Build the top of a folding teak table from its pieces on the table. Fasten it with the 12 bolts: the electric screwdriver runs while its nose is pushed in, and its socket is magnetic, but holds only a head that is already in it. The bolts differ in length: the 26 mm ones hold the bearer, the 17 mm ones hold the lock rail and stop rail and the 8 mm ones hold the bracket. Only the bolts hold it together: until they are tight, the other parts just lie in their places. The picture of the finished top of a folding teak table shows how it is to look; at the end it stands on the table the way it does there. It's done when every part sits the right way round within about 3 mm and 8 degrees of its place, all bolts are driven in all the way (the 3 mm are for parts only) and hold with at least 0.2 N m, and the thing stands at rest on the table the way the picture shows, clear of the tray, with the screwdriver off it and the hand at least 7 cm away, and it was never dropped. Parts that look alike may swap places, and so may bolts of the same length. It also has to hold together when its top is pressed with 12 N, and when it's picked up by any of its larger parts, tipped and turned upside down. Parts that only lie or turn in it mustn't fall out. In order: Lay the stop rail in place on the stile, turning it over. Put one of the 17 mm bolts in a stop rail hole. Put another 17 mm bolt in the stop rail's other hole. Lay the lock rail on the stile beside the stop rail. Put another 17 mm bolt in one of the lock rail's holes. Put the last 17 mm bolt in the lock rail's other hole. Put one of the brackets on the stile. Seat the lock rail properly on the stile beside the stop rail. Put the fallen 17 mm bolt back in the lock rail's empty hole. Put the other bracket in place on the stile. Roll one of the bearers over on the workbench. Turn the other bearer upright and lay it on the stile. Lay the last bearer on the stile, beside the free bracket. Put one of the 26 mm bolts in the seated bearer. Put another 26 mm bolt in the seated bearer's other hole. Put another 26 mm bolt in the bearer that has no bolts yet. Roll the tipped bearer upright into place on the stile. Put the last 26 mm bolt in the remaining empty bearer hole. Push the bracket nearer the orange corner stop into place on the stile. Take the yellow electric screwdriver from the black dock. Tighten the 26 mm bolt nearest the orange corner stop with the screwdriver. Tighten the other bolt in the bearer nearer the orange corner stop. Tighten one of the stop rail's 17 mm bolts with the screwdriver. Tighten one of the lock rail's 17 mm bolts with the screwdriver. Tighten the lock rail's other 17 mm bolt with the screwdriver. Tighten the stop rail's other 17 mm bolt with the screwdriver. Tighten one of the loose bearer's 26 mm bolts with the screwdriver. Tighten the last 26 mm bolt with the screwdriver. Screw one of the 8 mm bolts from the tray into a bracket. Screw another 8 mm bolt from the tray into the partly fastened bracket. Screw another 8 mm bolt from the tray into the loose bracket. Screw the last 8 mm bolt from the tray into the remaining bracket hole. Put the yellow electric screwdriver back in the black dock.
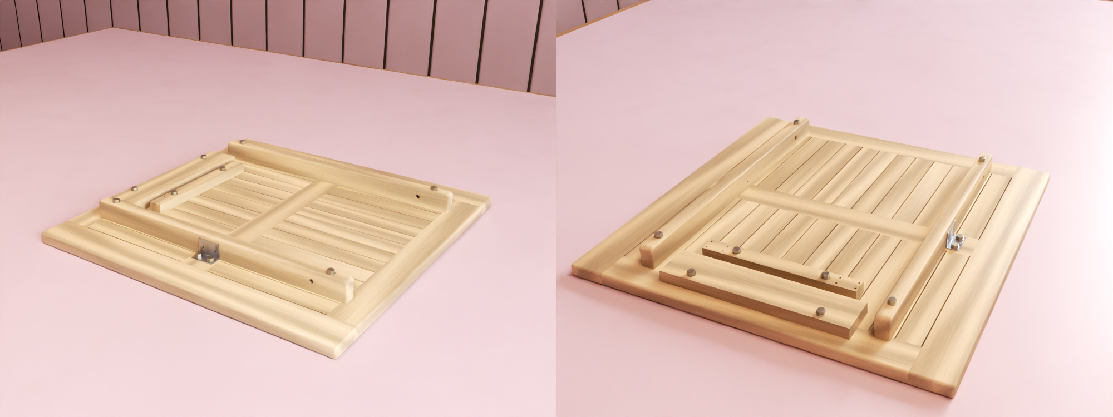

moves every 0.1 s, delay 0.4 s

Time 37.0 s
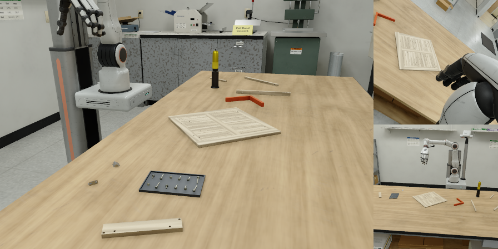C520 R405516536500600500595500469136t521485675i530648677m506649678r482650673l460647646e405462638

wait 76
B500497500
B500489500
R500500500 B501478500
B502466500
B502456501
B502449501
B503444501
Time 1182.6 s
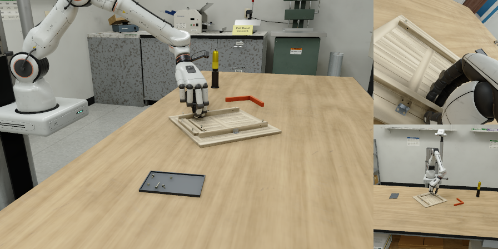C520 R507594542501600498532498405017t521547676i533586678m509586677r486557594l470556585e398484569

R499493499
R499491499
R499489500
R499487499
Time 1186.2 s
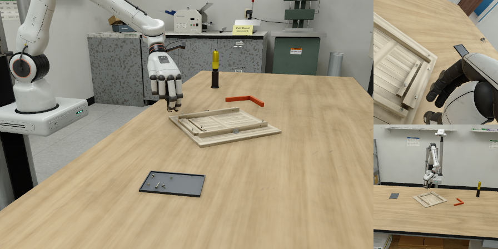C520 R483583527501600498532498405017t521547676i533586678m509586677r486557594l470556585e376470564

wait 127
Rt500499500i500502501m500499500
Rt500487503i500516504m499490492
Rt500471504i498536505m498475469
Rt500451501i494546501m499475445
Rt500450496i491538497m501486444
Ri493527494m502501461
Ri494515495m501503482
Rt500494499m500502494
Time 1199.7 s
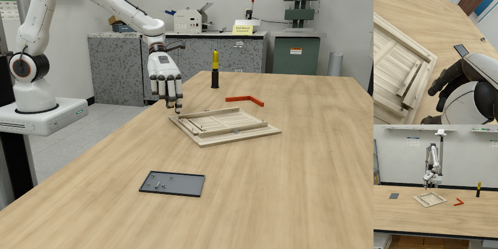C520 R483583527501600498532498405040t521528680i533612683m507567657r486557594l470556585e376470564

Rm500500498
hold
hold
hold
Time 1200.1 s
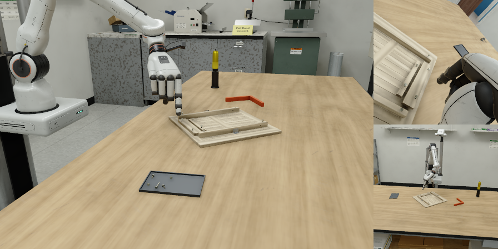C520 R483583527501600498532498405096t521486675i523644678m509562606r486557594l470556585e376470564

hold
R499498498t500509502i499497500
R498495494500498500500t500515502i499492500
R498490487500497500500t500515502i499492500
R498484478500495500500i500494498
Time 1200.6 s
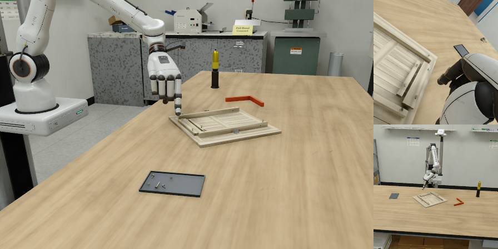C520 R483583527501600498532498405097t521484675i522643678m509562605r486557594l470556585e376470564

R498480471500493500500i500493499
R497478464500491499500t500500498i500490499
R497479460499490499500t500486497i500488500
R496480457499490499500i500488500
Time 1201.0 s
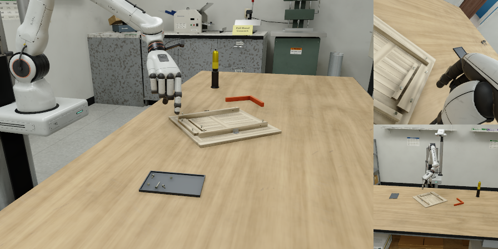C520 R482581524501600498535498406080t521496677i521634679m509562605r486557594l470556585e374469563

R496484456499490499500i500487494
R496487456499489499500i500488488
R496489455499489499500i502488481
R497491453500489498500i502489484
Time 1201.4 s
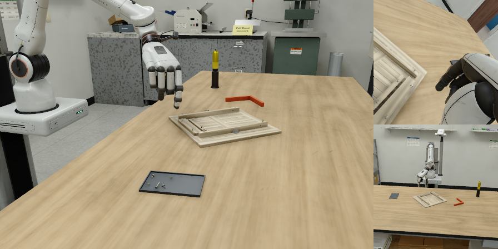C520 R482571507501600498549498413076t521494677i521621678m509562605r486557594l470556585e369467559

R497493452500489498500i502489491
R496496452499489499500i501490497
R497498453499489499500i501489500
R497501454499489499500i501488500
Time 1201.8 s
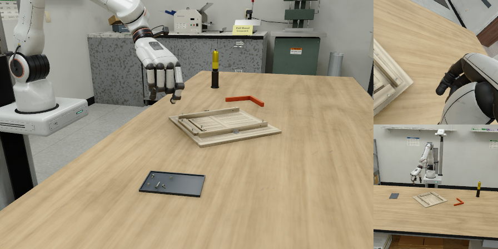C520 R480566487501600498563498422073t521488676i522603662m509562605r486557594l470556585e367467554

R497504454499489498500i501489500
R497507454499489498500t500509502i500499499m500500499r500500499l500500499
R497510455500489499500t500514502i500499498m500500496r500500496l500500496
R497512456500489499500t500517502i500498498m500500495l501500496
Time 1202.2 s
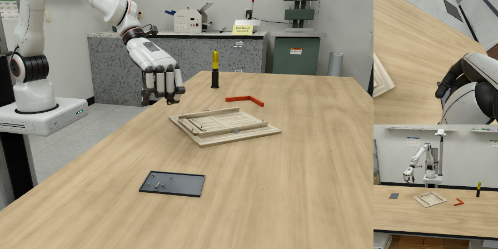C520 R479565469502600498574498433068t521488676i524592657m509562605r486557594l470556585e370470545

R497514456500490498500m500500495r500500496l501501496
R497516457500490498500i500498499m500500495r500500496l501501496
R498519459499490498500t500502500i500499499m500500496r500500496
R498521460499490498500m500500496r500501496l500501497
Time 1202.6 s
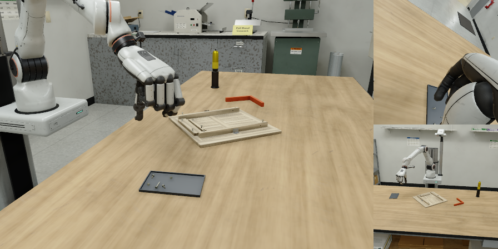C520 R478569446502600498586497449054t521498678i525585655m509562603r486557592l470556582e374476532

R498522461500490499500t500501500m500500496r500501496l500501497
R498524463500491499500m500500496r500501496l500501497
R498526466500492499500i500499500m500500496r500501496l500501497
R498524470499493498500m500501497l500501497
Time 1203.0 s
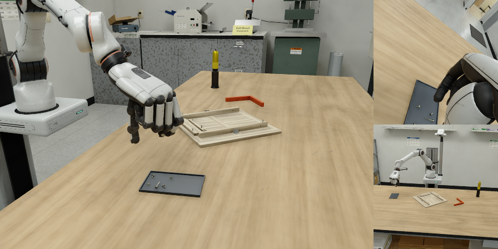C520 R477576427504600498593496463044t521506678i526582654m509562597r486557587l471557578e379488517

R499519477499494498500m500501497r499501497
R500513485500496499500m500502498r499502498l499501499
R500508492
Rr500502499
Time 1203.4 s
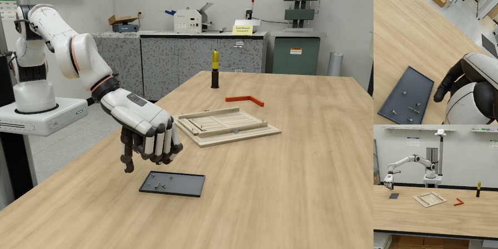C520 R476587411504600499597496477043t521507678i526581654m509562592r486558582l470558574e383508501

Rt500501500
hold
R500499501499500500500
hold
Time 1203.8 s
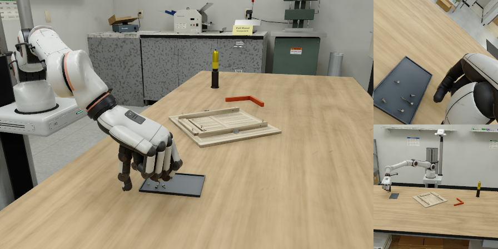C520 R476593405505600500598495482044t521507678i526581654m509564589r486560580l469560572e385524494

hold
hold
hold
hold
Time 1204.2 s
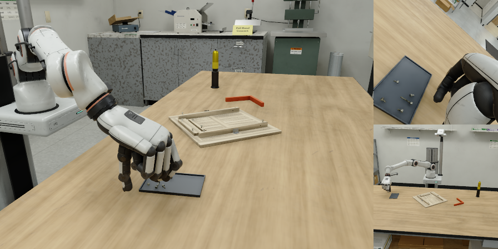C520 R476593404505600499598495482043t521508678i526581654m509564589r486561579l468560572e385524494

hold
hold
hold
hold
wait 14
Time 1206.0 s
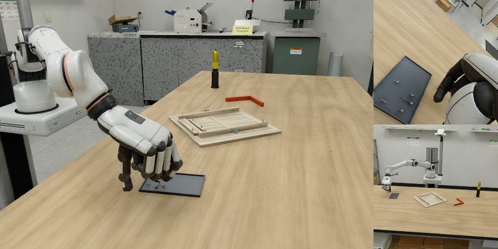C520 R476593405505600499598495482043t521508678i526581654m509564589r486561579l468560572e385524494

hold
hold
hold
hold
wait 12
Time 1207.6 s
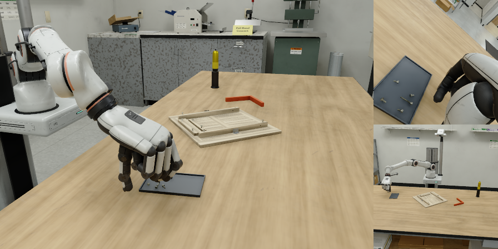C520 R476593405505600499598495482043t521508678i526581654m509564589r486561579l468560572e385524494

R499499503
R501503512500501500500
R502506521
R503507526500502500500
R502508525500502500500
R502509522500502500500
R501510516l501500500
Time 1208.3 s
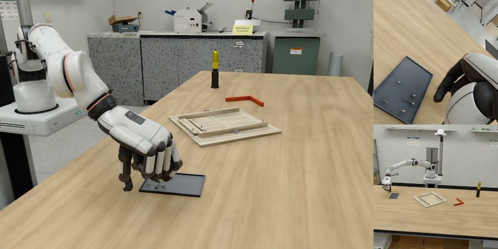C520 R476594406505600499598495481043t521508678i526581654m509564589r486561579l468560572e384520495

R501514511
R500517507t507500500
R499517504
Ri500499500
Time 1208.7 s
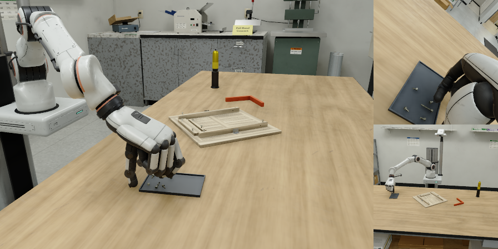C520 R478596416505600498597495478043t517508678i526581654m509564589r486561579l468560572e384508502

hold
Rt509500501
Ri500499500
hold
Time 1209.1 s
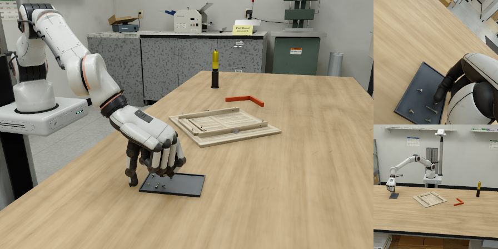C520 R478597418502600498598497479043t512508677i526581654m509564589r486561579l469560572e385507503

R500516504
R500518504
R500520504501501496500
R501522504501500497500
R501522505502500497500
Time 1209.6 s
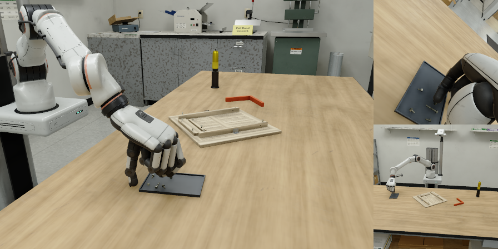C520 R478597418501600498598498479041t512509677i526579654m509564589r486561579l469560572e385508503

hold
Rt511501501
hold
hold
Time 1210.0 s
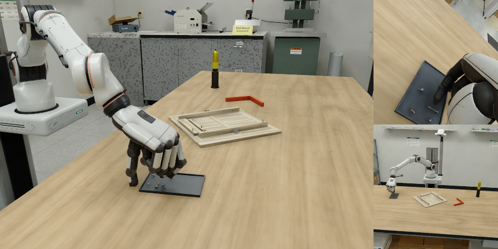C520 R478598418499600497598501479042t511508677i526579654m509564589r486561579l469560572e386508503

Ri500499500
hold
R500516504t511499501i500500501
R500512505
R501508505t510498501
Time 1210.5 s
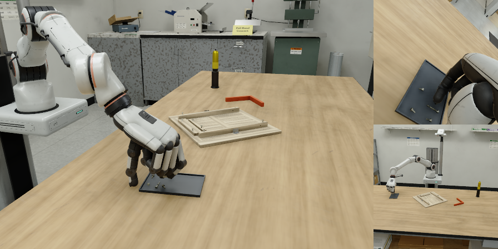C520 R478598418498600498598502478041t511509677i526579654m509564589r486561579l469560572e386509503

R501506505
R500505504t510498500
R500504502m500500501
R500503502r500500501l501499501
Rt506499500i500501500
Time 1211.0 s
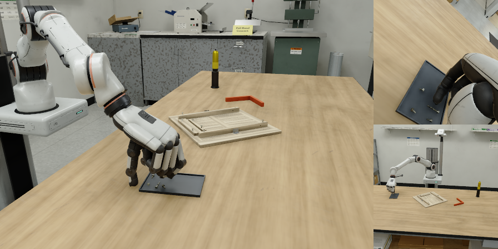C520 R478598419499600498598501479042t511509677i526579655m509564589r486561579l469560572e386509503

R500502501t505501501m500500502r500500502l501499502
hold
R499502501
hold
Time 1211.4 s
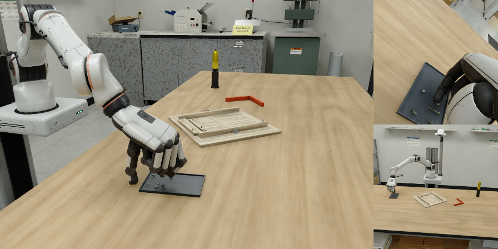C520 R478597419501600499598499479045t516505677i526579655m509564590r486561580l469559572e385508503

hold
R500502501
hold
hold
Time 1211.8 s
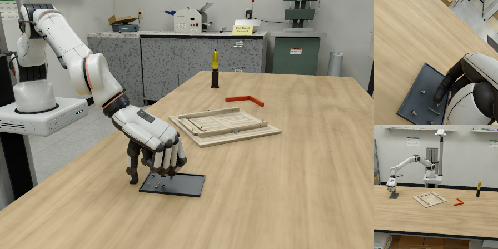C520 R478597419502600499598498479046t517505677i526580655m509564592r486561582l470558574e385507503

R499501502t504502500
hold
hold
hold
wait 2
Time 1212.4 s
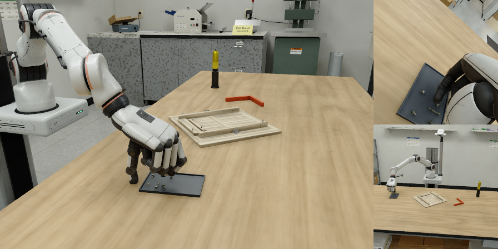C520 R478597419502600499598498479046t518505677i526580655m509564592r486561582l470558574e385507503

hold
hold
hold
hold
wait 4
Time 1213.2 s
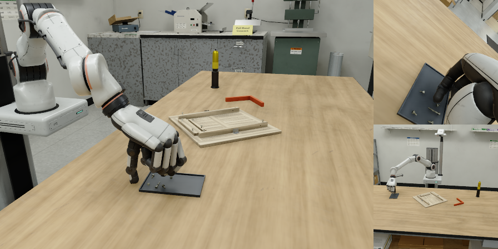C520 R478597419502600499598498478046t519505677i526580655m509564592r486561582l470558574e385507503

hold
hold
hold
hold
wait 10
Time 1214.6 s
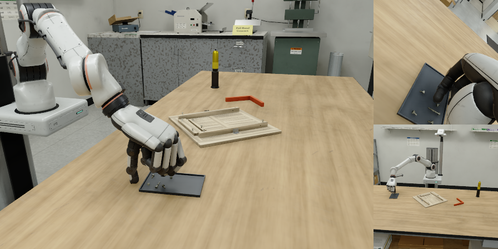C520 R478597419502600499598498478045t519505677i526580655m509564592r486561582l470558574e385507503

hold
hold
hold
hold
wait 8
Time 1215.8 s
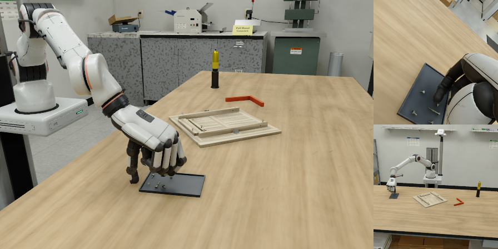C520 R478597419502600499598498478046t519505677i526580655m509564592r486561582l470558574e385507503

hold
hold
hold
hold
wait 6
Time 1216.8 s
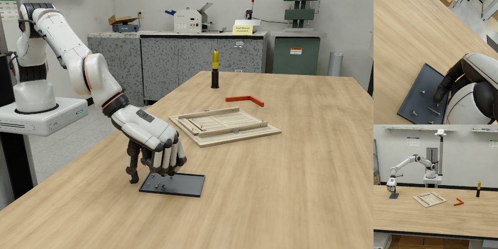C520 R478597419502600499598498478046t519505677i526580655m509564592r486561582l470558574e385507503

R500500501t503501500
R500498501m500499500
R500497503t503500500m500499501r500499500
R501497506t501500500
R501498508r500499501l500500501
R501499508m500500501
R501499507
R501499506t500499500
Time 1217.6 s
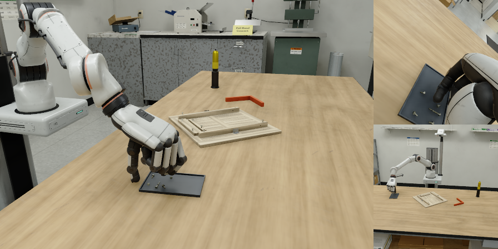C520 R479597420503600499598497478045t522506677i526580655m509563592r486560582l470558574e385506504

R500500504
R500499502
Rm500500501l501499501
hold
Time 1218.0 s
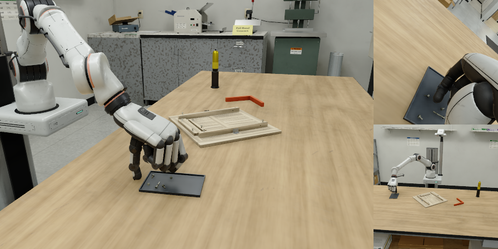C520 R479597423503600499598497478044t521506677i526580655m509563593r486559583l469558575e385504505

hold
R499499501
Rr499500501
hold
hold
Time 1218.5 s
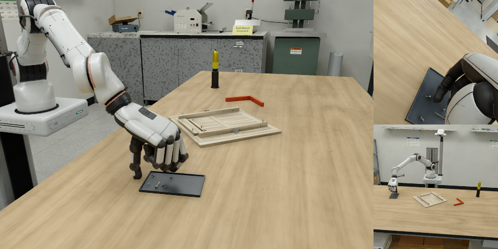C520 R479597424503600499598497478045t521505677i526580655m509563594r486559583l470558576e385503506

hold
hold
hold
hold
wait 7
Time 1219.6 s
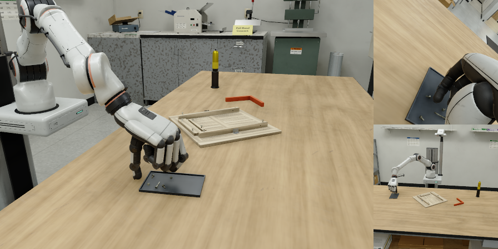C520 R479597424503600499598497478045t521505677i526580655m509563594r485559584l470557576e385503506

hold
hold
hold
hold
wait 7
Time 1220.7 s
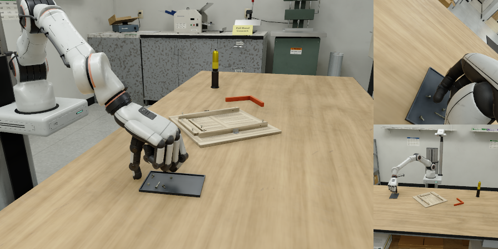C520 R479597424503600499598497478045t521505677i526580655m509563594r485559584l470557576e385503506

hold
hold
hold
hold
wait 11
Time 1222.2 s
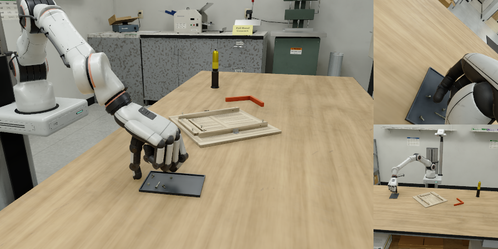C520 R479597424503600499598497478045t521505677i526580655m509563594r485559584l470557576e385503506

hold
hold
hold
hold
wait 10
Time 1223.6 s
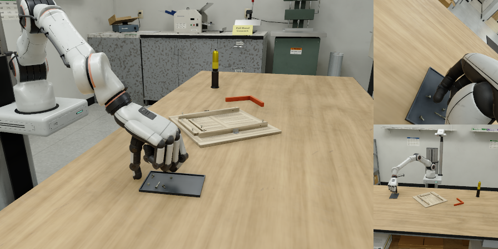C520 R479597424503600499598497478045t521505677i526580655m509563594r485559584l470557576e385503506

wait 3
R500494501
R499489500
R498489494
R496493487
R495496481
R494497478
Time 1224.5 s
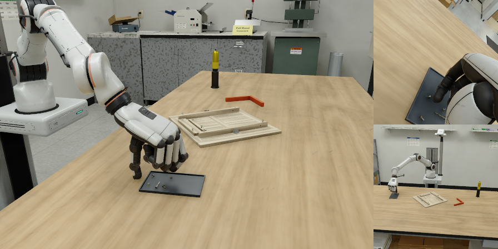C520 R479596424503600499598497478045t521505677i526580655m509563594r485559584l470557576e385503506

R494497477
R494497478
R496498486
R498499495
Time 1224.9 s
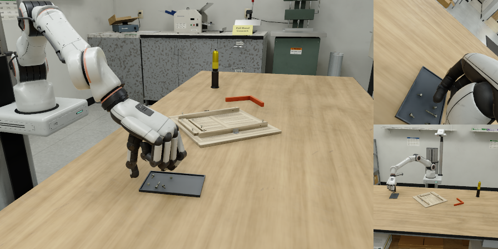C520 R478593418503600499598497478046t521505677i526580655m509563594r485559584l470557576e384506503

hold
hold
hold
hold
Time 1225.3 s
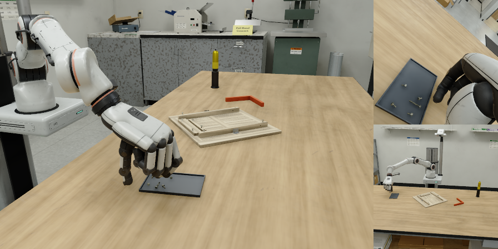C520 R476593410503600500598497478045t521505677i526580655m509563594r485559584l470557576e384515498

hold
hold
hold
hold
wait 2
